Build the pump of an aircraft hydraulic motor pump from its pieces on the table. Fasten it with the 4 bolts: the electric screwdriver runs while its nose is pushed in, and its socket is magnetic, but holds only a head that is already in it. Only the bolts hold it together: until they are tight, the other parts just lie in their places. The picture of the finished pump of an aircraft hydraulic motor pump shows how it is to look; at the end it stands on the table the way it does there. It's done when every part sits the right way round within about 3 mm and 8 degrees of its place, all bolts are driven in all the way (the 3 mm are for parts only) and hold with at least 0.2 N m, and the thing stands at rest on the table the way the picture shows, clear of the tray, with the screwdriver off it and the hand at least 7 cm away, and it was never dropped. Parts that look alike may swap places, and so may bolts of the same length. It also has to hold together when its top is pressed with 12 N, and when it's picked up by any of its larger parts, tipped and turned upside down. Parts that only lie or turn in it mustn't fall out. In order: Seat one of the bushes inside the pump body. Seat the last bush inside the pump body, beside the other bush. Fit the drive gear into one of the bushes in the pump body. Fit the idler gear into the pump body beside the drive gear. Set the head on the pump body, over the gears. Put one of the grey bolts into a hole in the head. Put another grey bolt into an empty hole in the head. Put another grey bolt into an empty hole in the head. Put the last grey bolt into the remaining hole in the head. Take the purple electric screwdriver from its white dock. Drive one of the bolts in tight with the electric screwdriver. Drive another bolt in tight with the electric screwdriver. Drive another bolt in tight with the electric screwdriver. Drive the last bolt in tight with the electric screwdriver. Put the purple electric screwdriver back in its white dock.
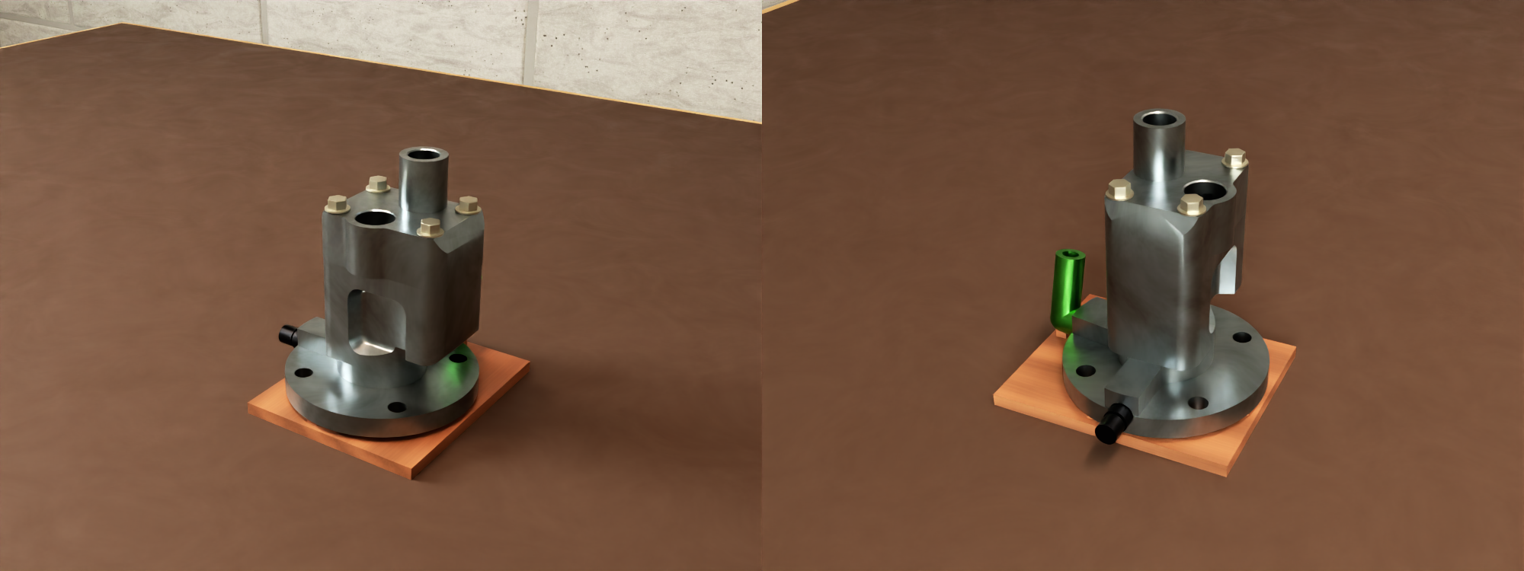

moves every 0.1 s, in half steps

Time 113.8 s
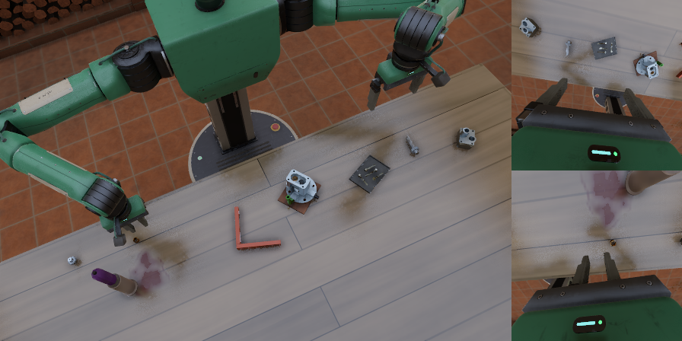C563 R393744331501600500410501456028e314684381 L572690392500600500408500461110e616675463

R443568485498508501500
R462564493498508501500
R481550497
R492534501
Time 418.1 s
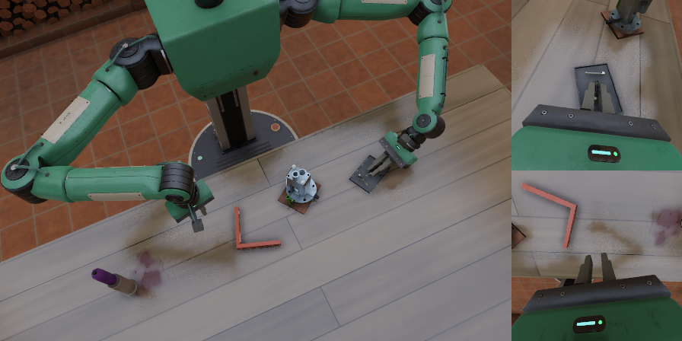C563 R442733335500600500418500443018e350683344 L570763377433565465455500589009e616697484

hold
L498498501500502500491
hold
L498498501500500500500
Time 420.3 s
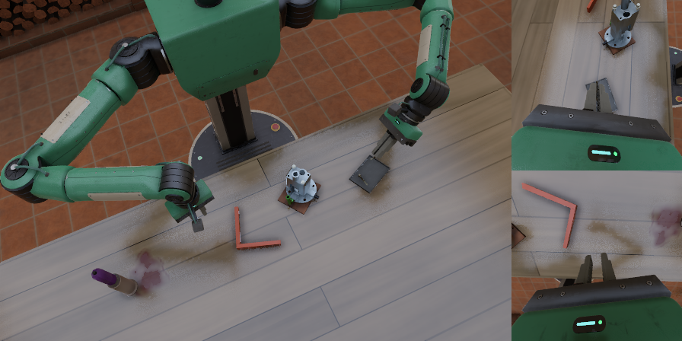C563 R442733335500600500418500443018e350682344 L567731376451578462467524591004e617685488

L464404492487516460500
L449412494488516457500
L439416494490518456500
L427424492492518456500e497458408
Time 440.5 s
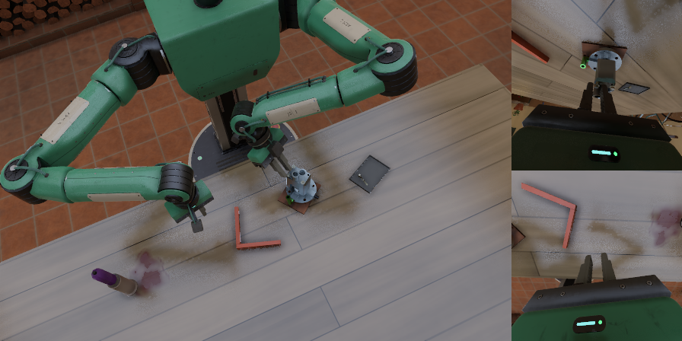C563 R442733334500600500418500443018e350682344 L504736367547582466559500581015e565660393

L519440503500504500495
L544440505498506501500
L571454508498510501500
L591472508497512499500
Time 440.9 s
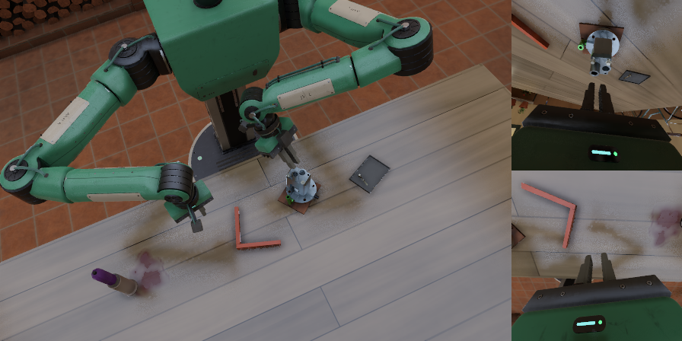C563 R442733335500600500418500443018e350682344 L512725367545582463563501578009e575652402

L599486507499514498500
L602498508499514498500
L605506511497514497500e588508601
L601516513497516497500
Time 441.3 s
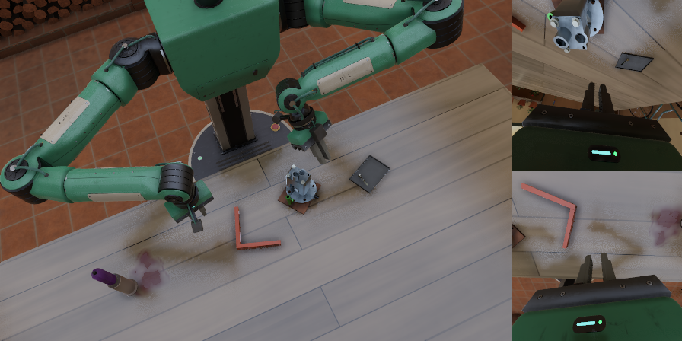C563 R442733334500600500418500443018e350682344 L534724369542581458571501571009e594652421

L594526511497516497500
L589540509497516497500
L584552507497516497500
L573564508497514497500
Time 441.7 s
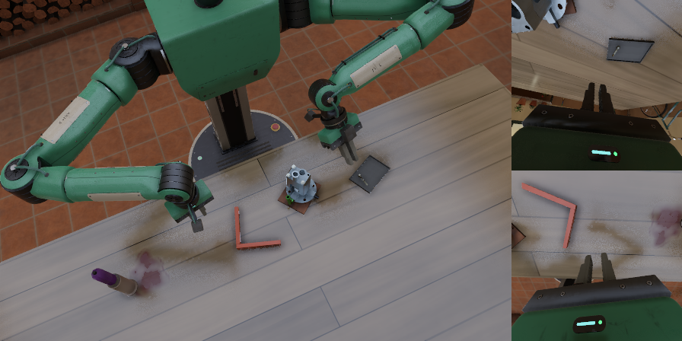C563 R442733335500600500418500443018e350682344 L551731370538579452578501563009e608660442

L558574508497514497500
L540582507498514496500e519544533
L523582503498512496500
L512574502497508499500
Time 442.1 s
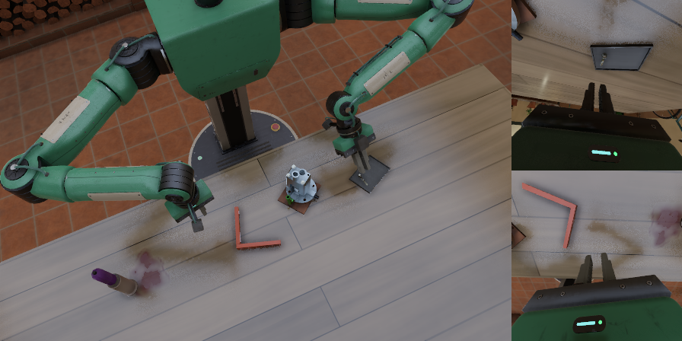C563 R442733335500600500418500443018e350682344 L562749371534577447584500554009e613670450

L507560501497506499500
L505540502e503538503
L502522504
L502510504e502522506
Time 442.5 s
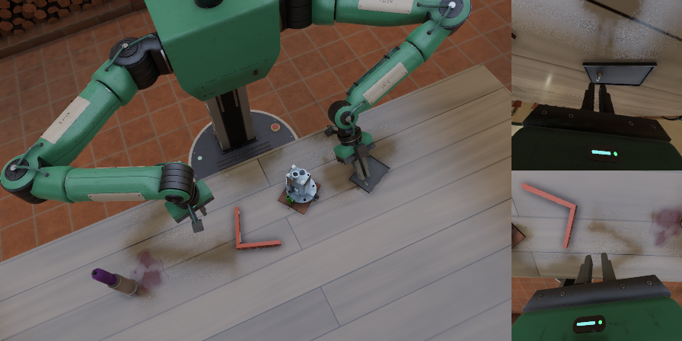C563 R442733335500600500418500443018e350682344 L564759371533577445586500551009e613677451

L500504500
L500502500
hold
hold
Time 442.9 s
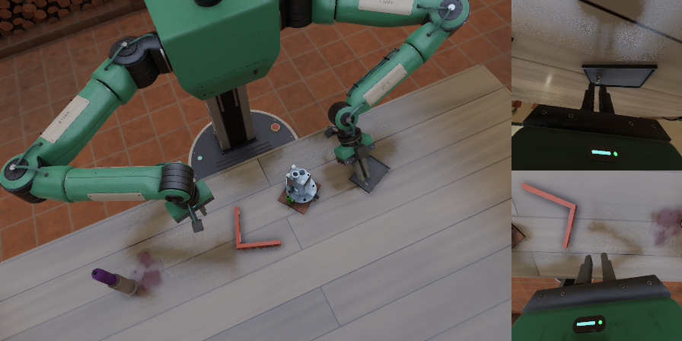C563 R442733335500600500418500443018e350682344 L564760371533577445586500551009e614679451

L499498503
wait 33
L501506502500498500500
L501516502501494502500
L501516502
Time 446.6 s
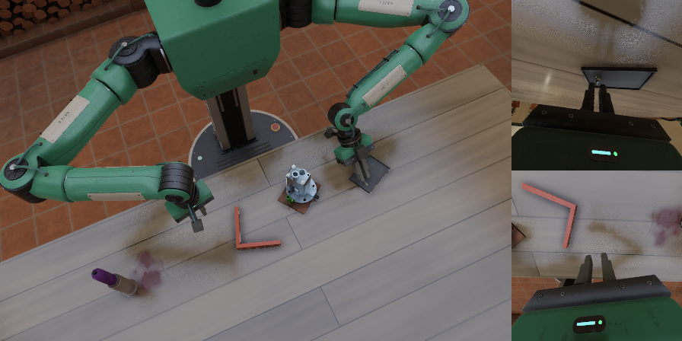C563 R442733335500600500418500443018e350682344 L564762371534577446585500553009e613680451

L499508503
L499504503
L499504503
hold
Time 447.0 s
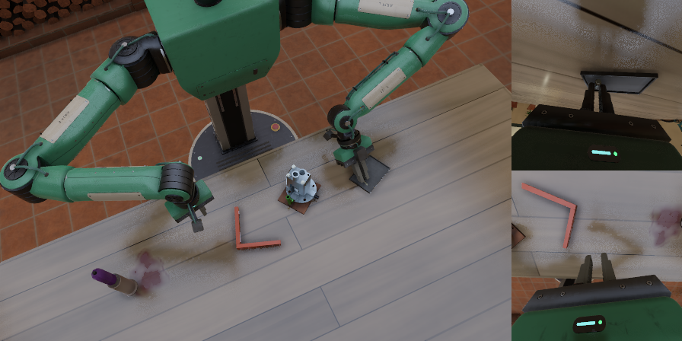C563 R442733335500600500418500443018e350682344 L564763371534577446584500554009e613681450

hold
L500498500500500500491
hold
L499498503
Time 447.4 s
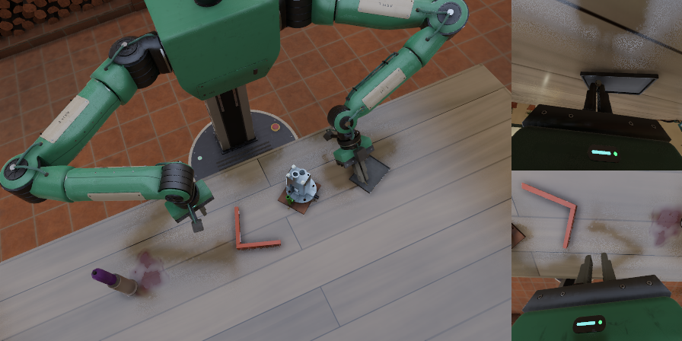C563 R442733335500600500418500443018e350682344 L564764371534577446584500554004e613681450

hold
hold
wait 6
L500496500
L498484501
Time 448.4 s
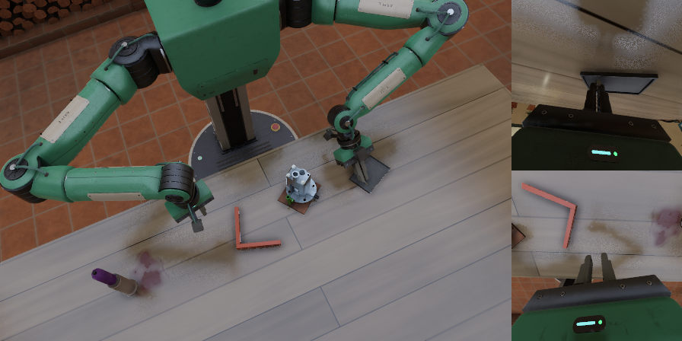C563 R442733335500600500418500443018e350682344 L564763371534577446584500554004e613681450

L496466502502498506500
L489448505510494522500
L483434505517492539500
L474430505522488550500
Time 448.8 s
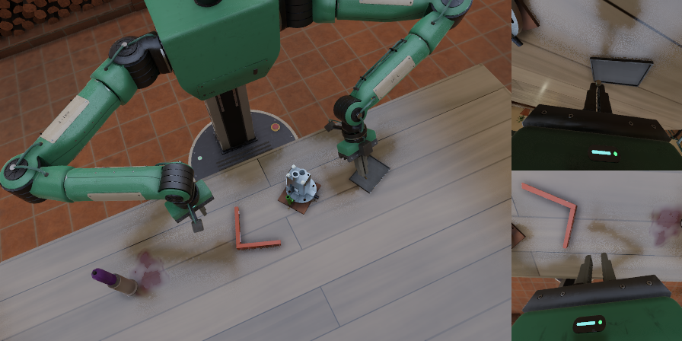C563 R442733335500600500418500443018e350682344 L562752372521587454581511558004e614675455

L467428504527486556500
L459434500529484557500
L451440497533482556500
L443448494537482554500e491482469
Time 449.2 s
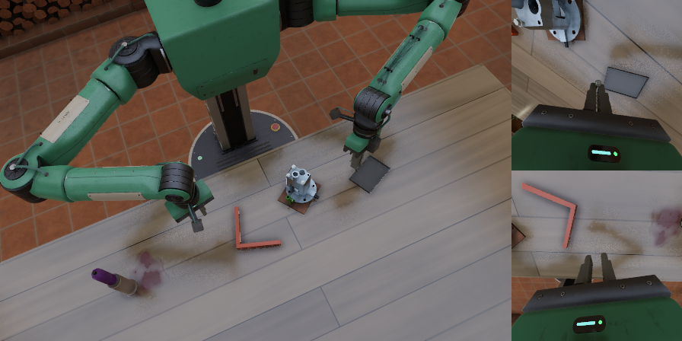C563 R442733335500600500418500443018e350682344 L554740372492596472567526570004e615669459

L435454491538484551500
L430462489540484548500
L424470490544484546500
L419478489548484545500e477516427
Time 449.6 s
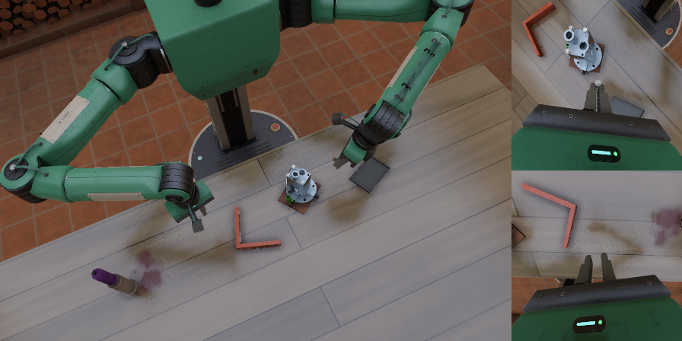C563 R442733335500600500418500443018e350682344 L537732369456590501546521586004e612668448

L417482490549486542500
L421490489546488535500
L427500488539490529500
L451516493526494519500e479528452
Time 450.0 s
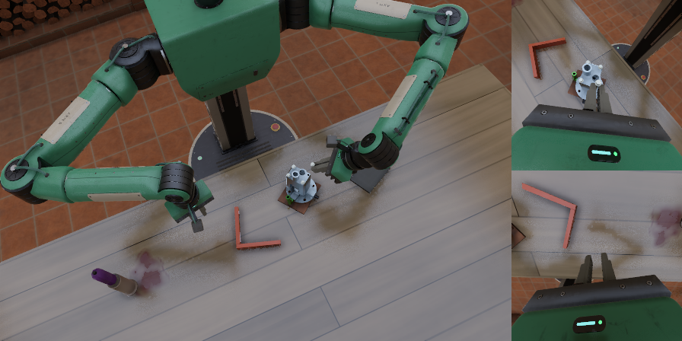C563 R442733334500600500418500443018e350682344 L523730367437575521536504593004e606674433

L476526500513498510500
L494522502
L499514503
hold
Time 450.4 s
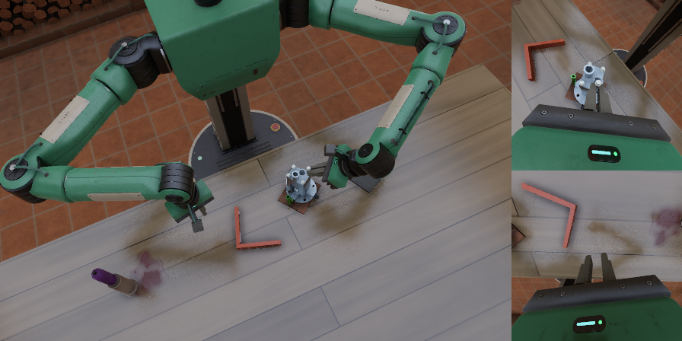C563 R442733335500600500418500443018e350682344 L520735366433570525535500594004e605677430

L501500502
hold
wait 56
L501502502
hold
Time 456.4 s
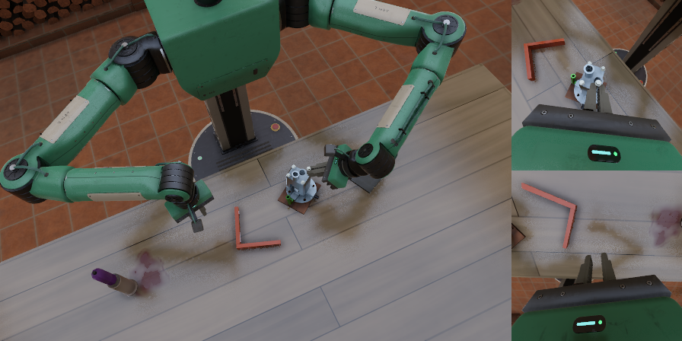C563 R442733335500600500418500443018e350682344 L520735366434571525535500594004e605677430

L501502502
L499502503
L501502502
hold
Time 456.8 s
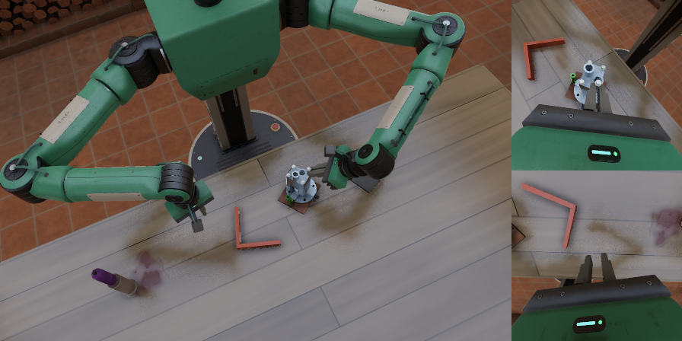C563 R442733335500600500418500443018e350682344 L520736366434571525535500594004e605678430

L502500499
hold
L501500502
L500500504
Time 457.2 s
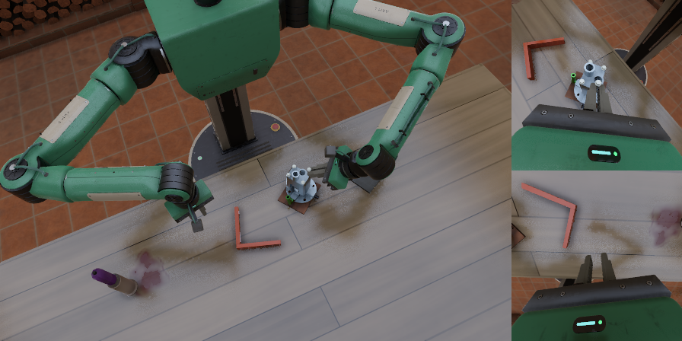C563 R442733335500600500418500443018e350682344 L520736366434570525535500594004e605678430

hold
L500500504
hold
L499498503
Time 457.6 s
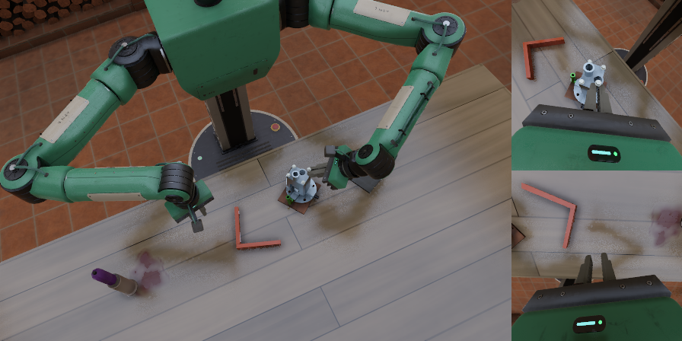C563 R442733335500600500418500443018e350682344 L520736366434571525535500594004e605678430

hold
L500498500
hold
hold
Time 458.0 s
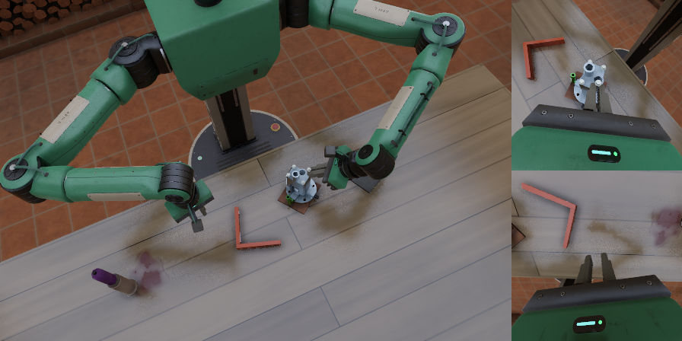C563 R442733335500600500418500443018e350682344 L520736366434571525535500594004e605678430

L499502503
L499504503
L499506503
L501506502
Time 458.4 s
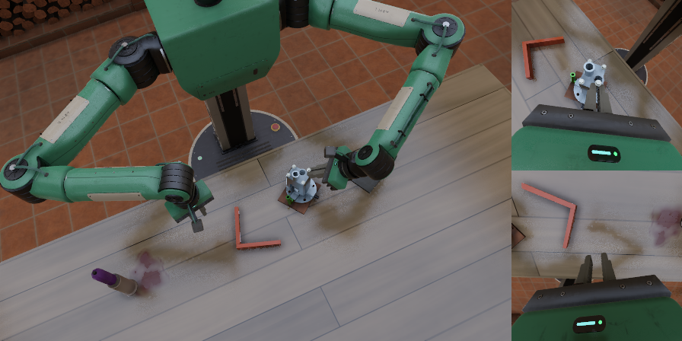C563 R442733335500600500418500443018e350682344 L520737366434571525535500594004e605678430

L501504502500500500514
L501502502500498500511
hold
hold
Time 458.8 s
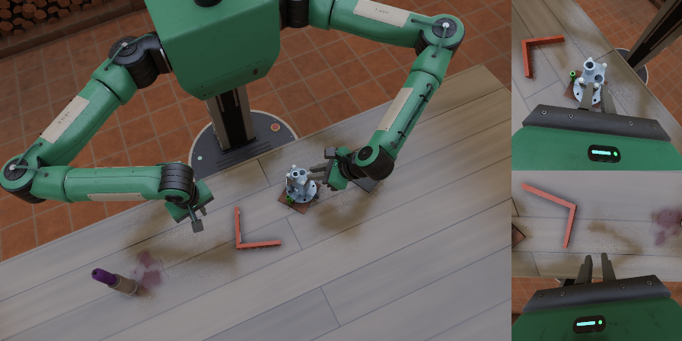C563 R442733335500600500418500443018e350682344 L521738366433571524534500594015e605679430

hold
hold
hold
hold
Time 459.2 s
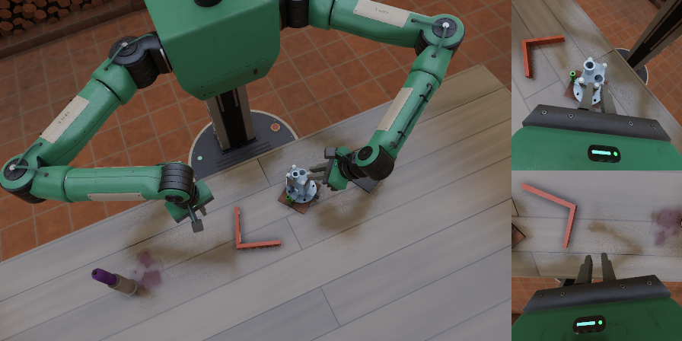C563 R442733335500600500418500443018e350682344 L521738366433571524534500594015e605679430

hold
hold
hold
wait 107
R501496502500500500526 L499496503
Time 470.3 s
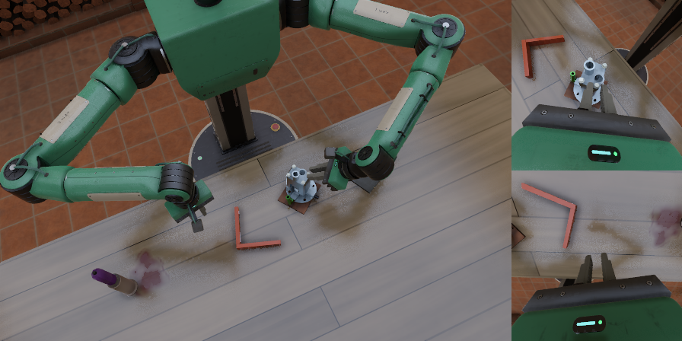C563 R442733335500600500418500443018e350682344 L521738366433571524534500594015e605679430

R500482500 L499486503
R499464498497500499500 L503472501
R496440495 L516456497e502478504
R491424493495502498500 L533448495
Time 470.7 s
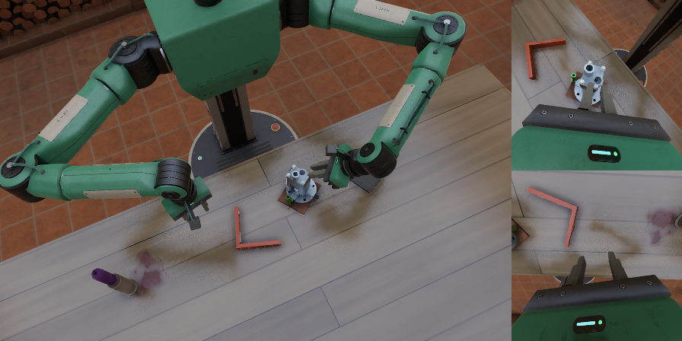C563 R442728334500600499418500443044e349679344 L521735366433571524534500594015e605677431

R481408486494504496500 L560458487
R472406481492504497500 L584480483e507498517
R460408469491504495500e474478520 L596494480
R450420461491504495500 L596502480
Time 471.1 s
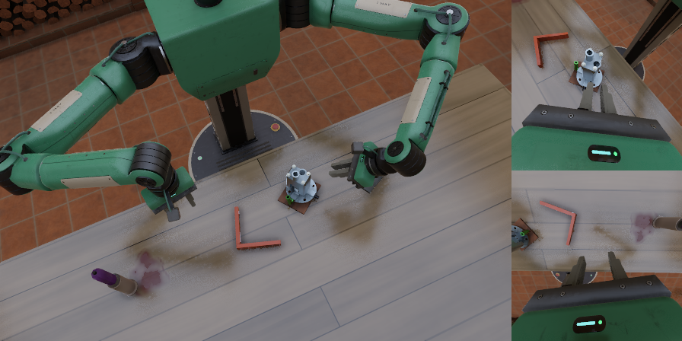C563 R437709330503600494417499445044e345673348 L535728363433571524534500594015e607674435

R436430454489504494500 L590502481
R428446450489504496500 L577506482500502500500
R423458444489504496500 L558504483
R421470443489504494500 L539502490
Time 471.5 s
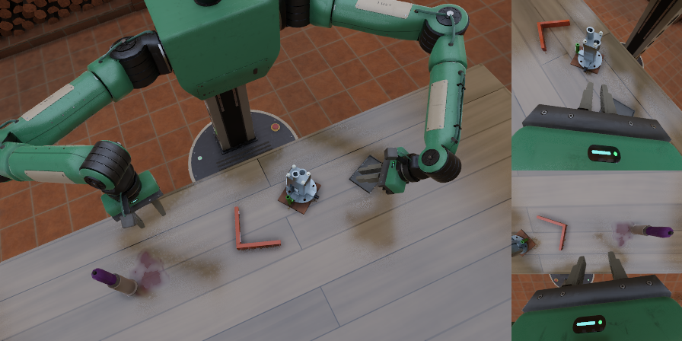C563 R424696320507599487415499447044e335671356 L553729358433570525535500594015e607676435

R416484443489504494500 L520500496
R414494442489504494500
R414504442489504494500
R414514443491504493500
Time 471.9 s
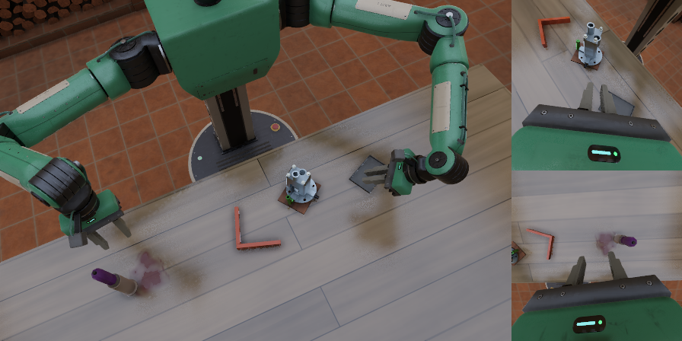C563 R406693307511597479414499450044e325674365 L557729357433570525535500594015e607677435

R420530445491504495500
R426546449491504495500
R443562459491504495500
R460570474492502497500
